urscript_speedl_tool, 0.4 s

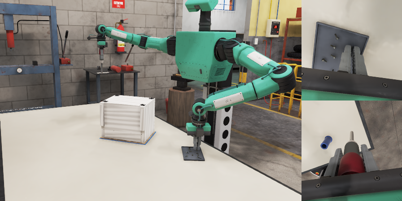R -373 188 2130, 0 100 0, -28 0 96, 36. L 235 540 1260, -1 100 7, 100 0 7, 5. Base. Camera 559, 0 24 97, 100 -2 0

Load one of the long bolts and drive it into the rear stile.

speedl(in_tool([0.000, 0.000, 0.000, 0.00, 0.00, 0.00]), a=5) # right
rq_move(193) # right
speedl(in_tool([-0.003, -0.002, 0.000, -0.01, 0.00, 0.00]), a=5) # left
rq_move(238) # left
set_base([0.000, 0.000, 0.000])
